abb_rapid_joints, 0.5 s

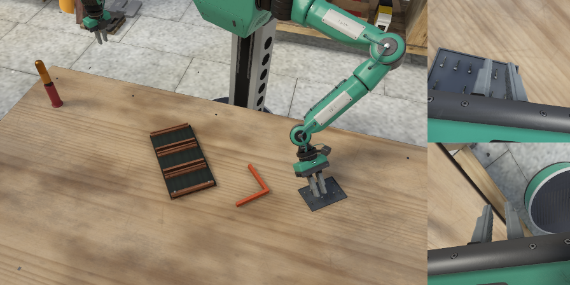R joints 45 83 -54 122 -99 85 130, 431 -440 160, 0 0 -100, -100 5 0, 18. L joints 86 87 -127 107 19 -67 -56, 440 688 56, 31 69 -65, 92 -39 2, 20. Torso joints 643. Base. Camera 1186 827 1122, -49 -40 -77, -64 77 0
T_ROB_R: MoveAbsJ [44.9,83.3,-54.4,121.6,-99.2,84.7,130.1], vmax, fine, tool0;
T_ROB_R: g_MoveTo 18.1;
T_ROB_L: MoveAbsJ [85.9,86.6,-127.1,106.8,19.5,-66.6,-56.3], vmax, fine, tool0;
T_ROB_L: g_MoveTo 20.0;
Set_torso [643.4];
Set_base [0.0,0.0,0.0];

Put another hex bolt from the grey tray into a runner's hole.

T_ROB_R: MoveAbsJ [45.2,83.4,-54.1,121.7,-98.8,85.2,130.1], vmax, fine, tool0;
T_ROB_L: MoveAbsJ [85.2,86.6,-127.4,106.5,18.0,-65.8,-57.0], vmax, fine, tool0;
Set_torso [639.3];
